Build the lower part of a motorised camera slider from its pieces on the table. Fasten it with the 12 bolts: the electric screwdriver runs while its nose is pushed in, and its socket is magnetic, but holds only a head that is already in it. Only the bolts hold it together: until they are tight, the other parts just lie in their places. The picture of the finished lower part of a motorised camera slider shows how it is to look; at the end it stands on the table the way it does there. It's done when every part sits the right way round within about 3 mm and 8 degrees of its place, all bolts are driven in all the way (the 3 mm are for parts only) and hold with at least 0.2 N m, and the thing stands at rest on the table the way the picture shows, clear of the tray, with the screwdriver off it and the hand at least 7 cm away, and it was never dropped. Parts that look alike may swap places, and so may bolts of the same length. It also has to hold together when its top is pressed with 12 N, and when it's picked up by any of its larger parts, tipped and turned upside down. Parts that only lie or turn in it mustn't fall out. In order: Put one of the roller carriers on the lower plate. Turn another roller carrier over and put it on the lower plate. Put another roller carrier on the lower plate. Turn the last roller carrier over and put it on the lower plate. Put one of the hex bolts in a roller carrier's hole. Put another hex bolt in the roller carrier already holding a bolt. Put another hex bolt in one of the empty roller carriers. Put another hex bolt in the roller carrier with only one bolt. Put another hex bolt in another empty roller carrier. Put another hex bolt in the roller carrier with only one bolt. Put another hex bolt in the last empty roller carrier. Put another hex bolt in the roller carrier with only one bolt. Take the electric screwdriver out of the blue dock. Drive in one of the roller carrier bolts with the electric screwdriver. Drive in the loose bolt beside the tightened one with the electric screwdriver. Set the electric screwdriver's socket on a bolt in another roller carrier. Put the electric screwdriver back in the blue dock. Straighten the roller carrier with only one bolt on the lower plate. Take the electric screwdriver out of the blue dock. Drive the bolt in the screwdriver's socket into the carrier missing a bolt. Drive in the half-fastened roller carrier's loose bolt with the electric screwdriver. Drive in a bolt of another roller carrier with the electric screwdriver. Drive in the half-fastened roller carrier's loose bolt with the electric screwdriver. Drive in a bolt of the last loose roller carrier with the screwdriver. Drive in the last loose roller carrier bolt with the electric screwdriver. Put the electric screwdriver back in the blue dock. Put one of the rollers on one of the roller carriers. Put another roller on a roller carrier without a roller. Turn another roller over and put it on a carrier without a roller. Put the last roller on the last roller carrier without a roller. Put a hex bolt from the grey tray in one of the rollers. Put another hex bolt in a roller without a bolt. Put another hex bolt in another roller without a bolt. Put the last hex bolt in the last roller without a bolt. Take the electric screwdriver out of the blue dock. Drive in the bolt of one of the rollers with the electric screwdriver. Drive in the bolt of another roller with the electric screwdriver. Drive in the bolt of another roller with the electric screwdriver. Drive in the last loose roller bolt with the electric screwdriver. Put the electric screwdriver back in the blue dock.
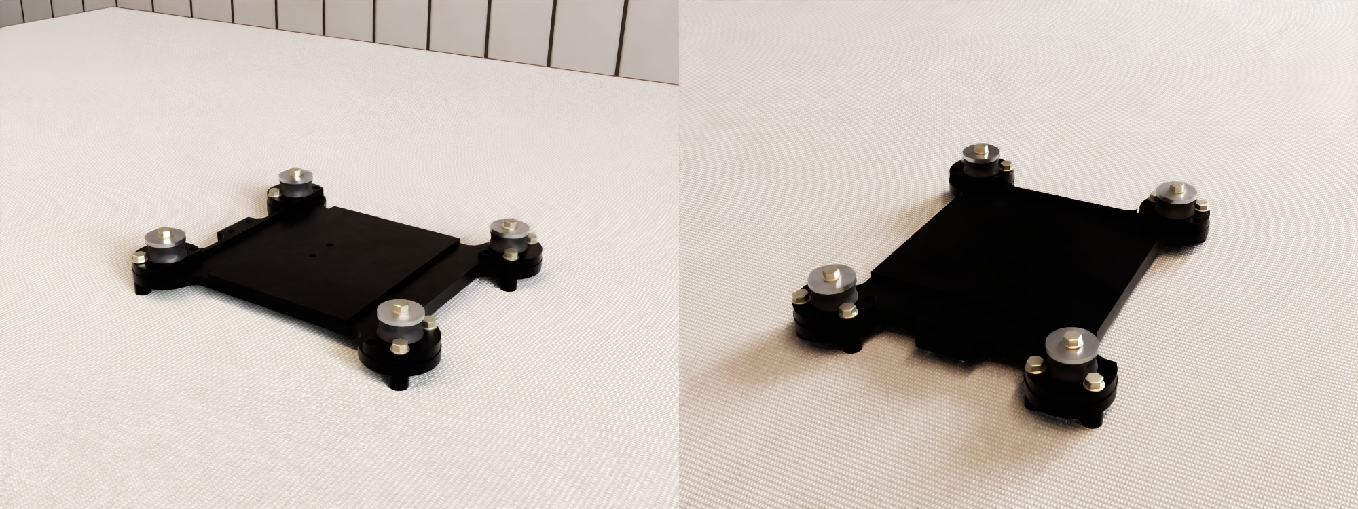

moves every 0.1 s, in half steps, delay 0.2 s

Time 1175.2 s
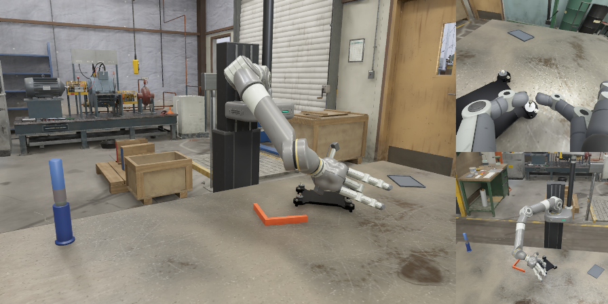C513 R600589509570559541554493416011t500482658i530625657m500516660r470624657e515489553

R508502506468492546500t500504500m500495500
R511504507466492544500t500503500m500495500
R509506508465494542500t500503500
R509504508467494541500t500504500m500497500
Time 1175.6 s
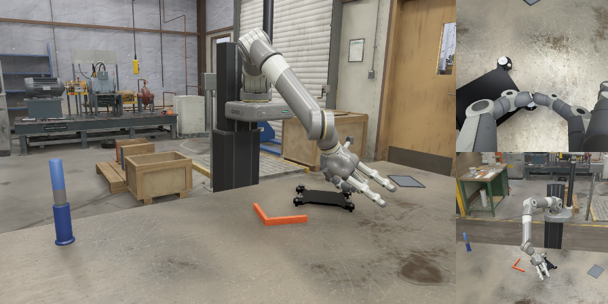C513 R601590510547583528560493420001t500486658i530625657m500511660r470624657e525472556

R509504508467492541500t500501499i500498502m500497498r500498502
R509506508470494536500t500501499i500496504r500495504
R508504506477496525500i500495504m500496498r500493506
R503502503484496516500r500493505
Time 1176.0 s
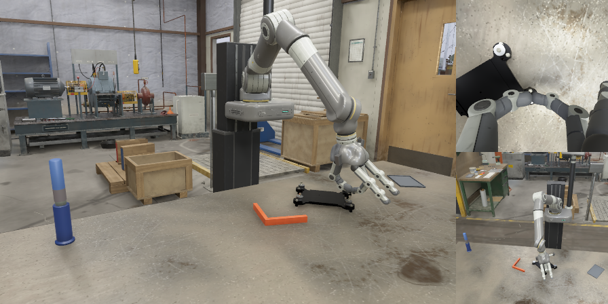C513 R602592511515599504566493426000t500488658i530624657m500508661r470624658e552454566

R500502500494498508500i500497502r500495504
Ri500495503
Ri500496503
Rr500499501
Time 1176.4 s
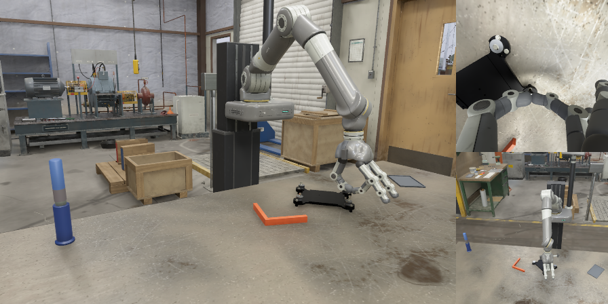C513 R603593511505600495568493427000t500488658i530619661m500508660r470616663e559452569

R501502502i500499501r500499501
R500510500i500499501
R500518500
R499520498
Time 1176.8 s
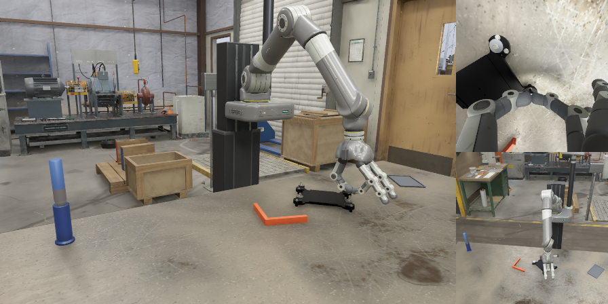C513 R603593511505600495568493427000t500488658i530615664m500508660r470615665e559452569

R499516498
R497508497
R495502497
R495500497
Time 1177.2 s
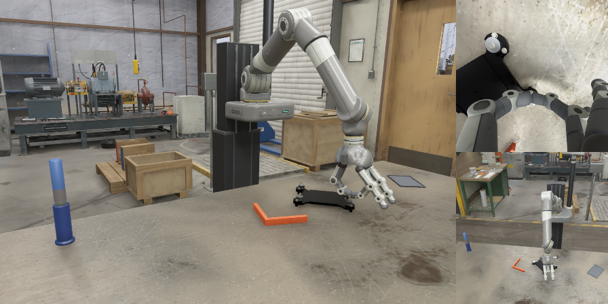C513 R603597511505600495568493427000t500488658i530615665m500508660r470615665e560455568

R495498497
R496498495
R496498495
R495500497
